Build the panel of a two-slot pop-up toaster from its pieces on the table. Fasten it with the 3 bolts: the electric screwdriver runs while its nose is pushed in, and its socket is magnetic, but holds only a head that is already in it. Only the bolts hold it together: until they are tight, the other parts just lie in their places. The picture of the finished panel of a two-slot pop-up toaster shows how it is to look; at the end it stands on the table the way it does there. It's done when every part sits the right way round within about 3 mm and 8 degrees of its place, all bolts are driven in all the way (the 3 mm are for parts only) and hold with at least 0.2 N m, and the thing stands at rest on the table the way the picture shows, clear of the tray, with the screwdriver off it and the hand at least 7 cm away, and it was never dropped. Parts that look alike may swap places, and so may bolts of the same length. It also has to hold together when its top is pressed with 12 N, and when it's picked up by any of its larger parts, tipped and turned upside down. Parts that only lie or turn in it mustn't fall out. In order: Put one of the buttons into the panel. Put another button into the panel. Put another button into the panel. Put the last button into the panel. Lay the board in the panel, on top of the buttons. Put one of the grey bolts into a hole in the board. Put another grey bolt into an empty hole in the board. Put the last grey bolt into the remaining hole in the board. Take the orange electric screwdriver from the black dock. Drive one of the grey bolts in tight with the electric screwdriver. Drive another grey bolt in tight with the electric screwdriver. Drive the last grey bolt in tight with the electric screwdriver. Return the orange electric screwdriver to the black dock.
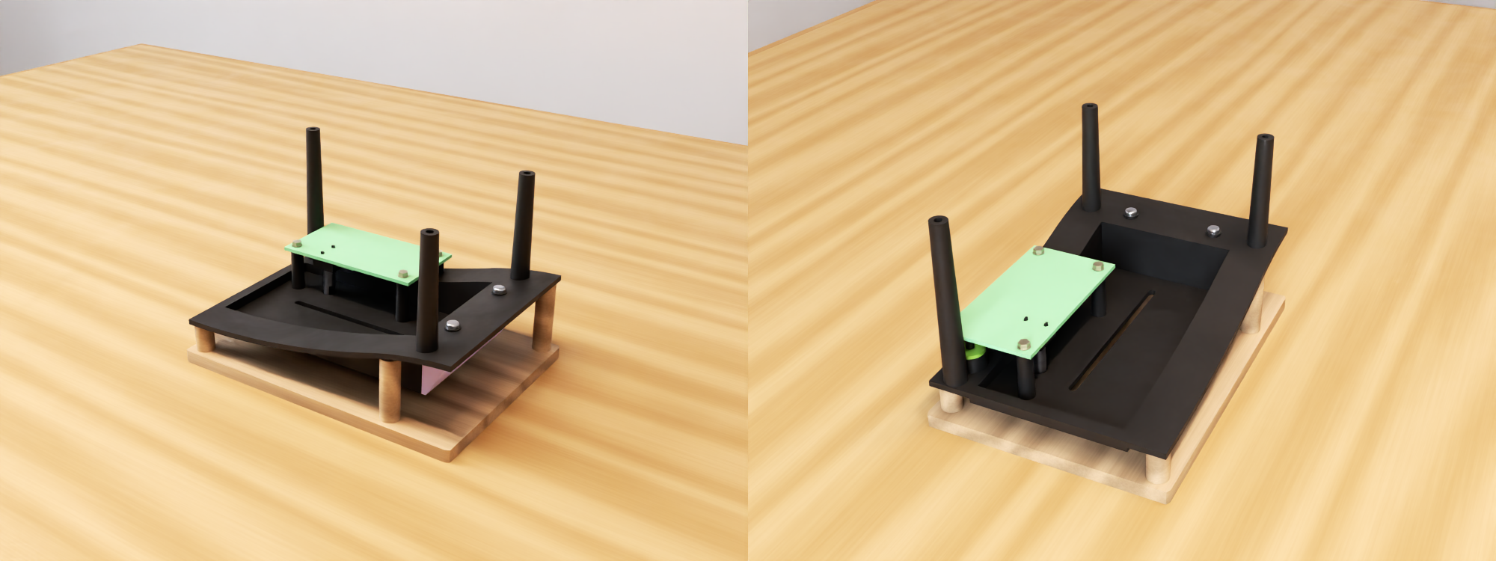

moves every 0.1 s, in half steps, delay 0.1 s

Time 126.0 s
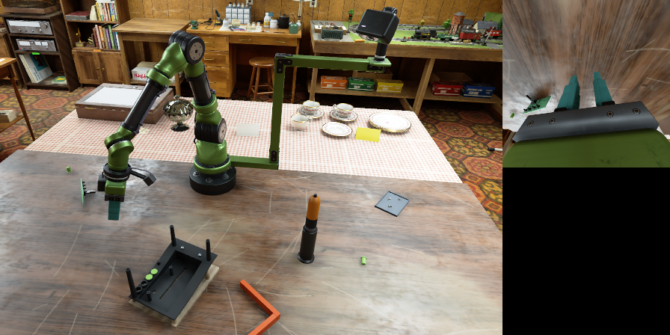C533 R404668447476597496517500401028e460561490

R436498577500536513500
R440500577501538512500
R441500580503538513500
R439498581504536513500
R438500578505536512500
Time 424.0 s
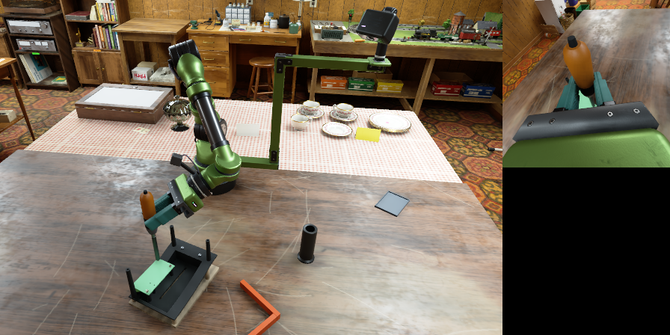C533 R442640407418546466462501592030e460565480

R500510500
R499510502
hold
hold
R498508499
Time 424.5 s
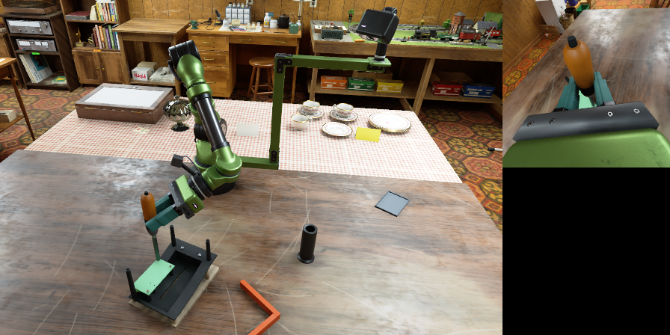C533 R442641407418546465462501592030e461565480

hold
hold
hold
R497508501
hold
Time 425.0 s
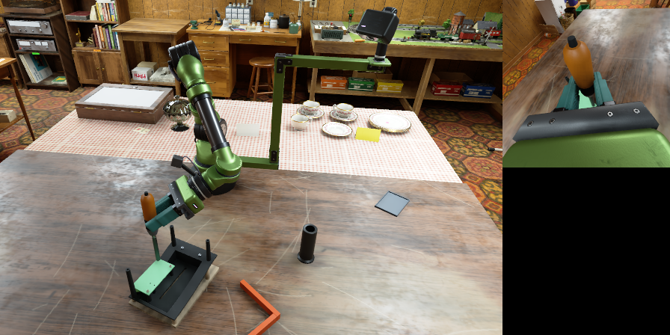C533 R442641407418546466462501592030e460565480

R499508502
R498508504
hold
hold
hold
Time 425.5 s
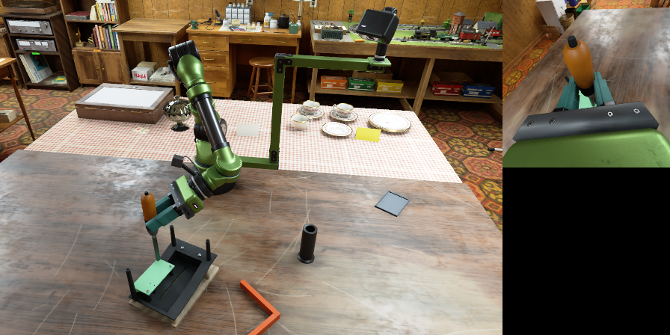C533 R442641407418545465461501592030e461565480

R499510502
hold
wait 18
R496510503
hold
hold
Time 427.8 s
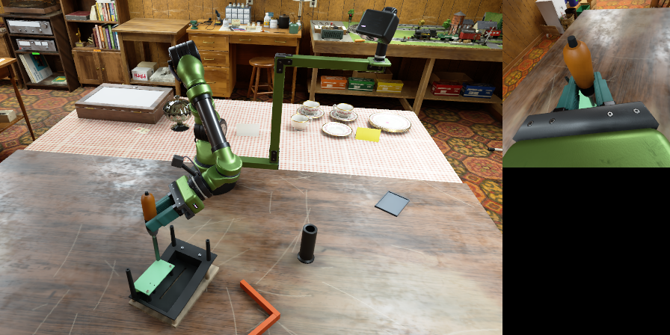C533 R442641407418545465461501592030e461565480

hold
hold
R497508501
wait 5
Re613484521
hold
hold
hold
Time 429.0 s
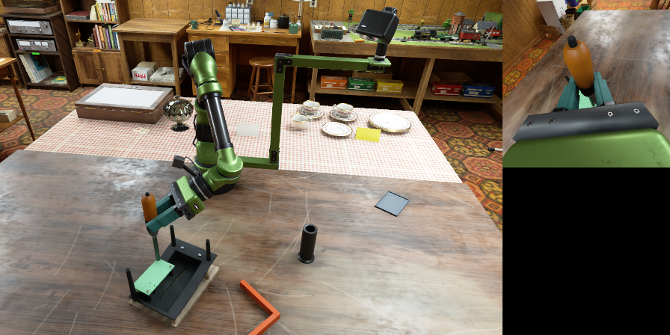C533 R442641407418545465461500592030e470564481

hold
hold
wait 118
R499506502
R499504502
R499504502
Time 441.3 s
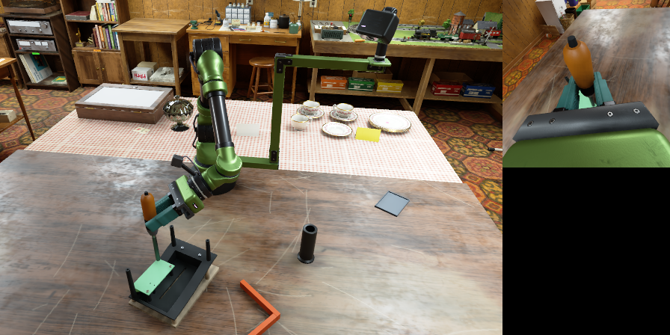C533 R442641407418545465462501592030e475563483

R497502501
hold
R498504504
R497506505
hold
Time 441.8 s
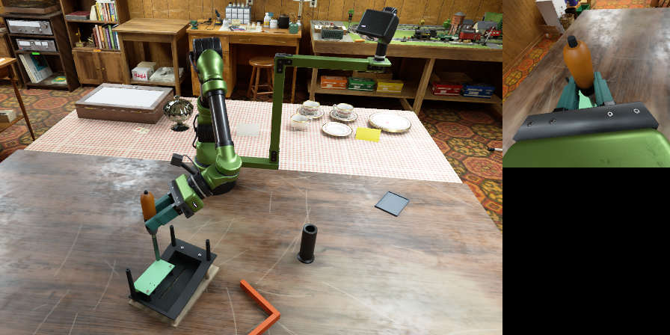C533 R442640407418546465461502592030e475563484

R497506505
hold
hold
hold
hold
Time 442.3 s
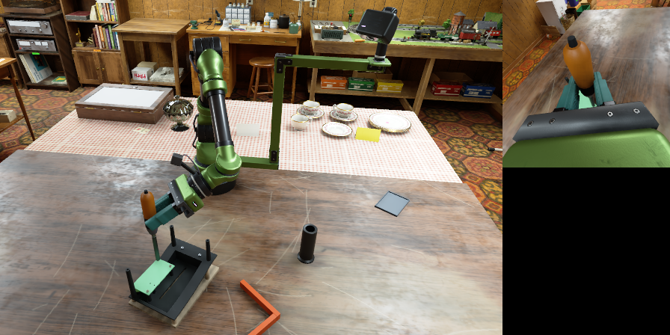C533 R442640407418545465461502592030e474562484

hold
hold
hold
hold
hold
hold
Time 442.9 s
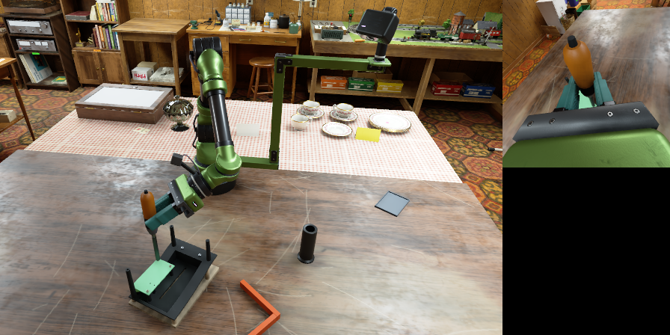C533 R442640407418545465461502592030e474562484

hold
hold
hold
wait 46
R496504503
R496502503
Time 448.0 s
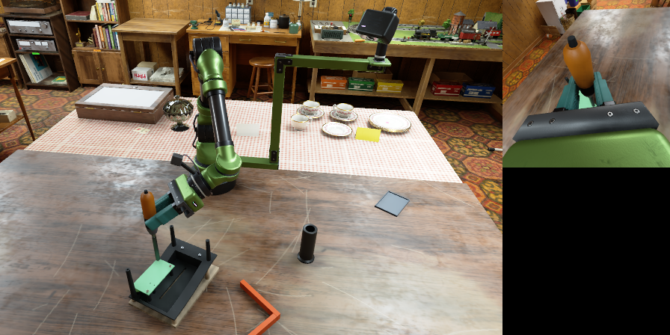C533 R442640408418545465461502592030e474562484

R496498503
R497494501
R500486500
R501480498
R501480498
